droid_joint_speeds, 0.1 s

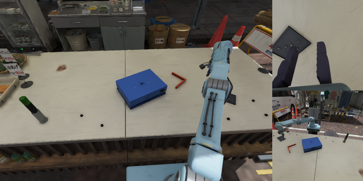R joints 29 76 -10 13 -26 113 -4, 687 -354 139, -2 3 -100, 90 44 0, 34. Torso joints 478. Base. Camera 20 179 707, 69 -4 -72, -6 -100 0

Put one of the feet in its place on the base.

[0.00, 0.01, 0.00, 0.00, 0.01, -0.02, 0.01, 0.53, 0.000, 0.000, -0.263, 0.00]
